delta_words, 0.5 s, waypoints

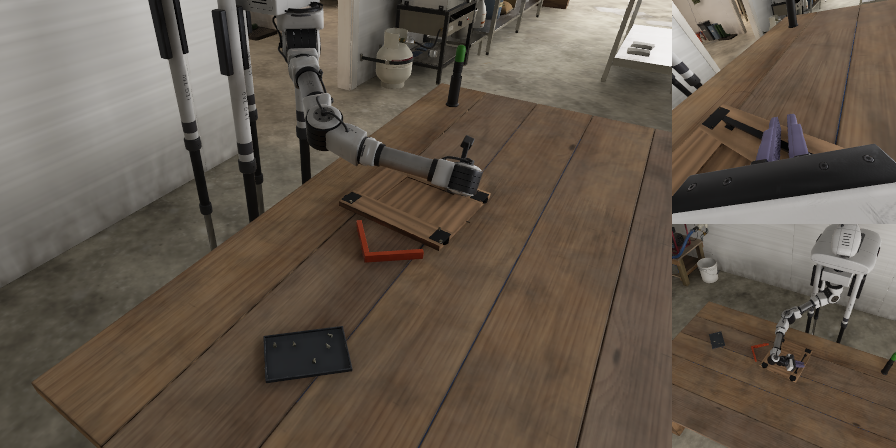R 306 632 1080, 6 44 90, 100 0 -7, 11. Base. Camera 672, 0 60 80, 100 0 0

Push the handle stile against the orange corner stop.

R left 1 down 2 near 4 tipaway 0 open 1 B501487500
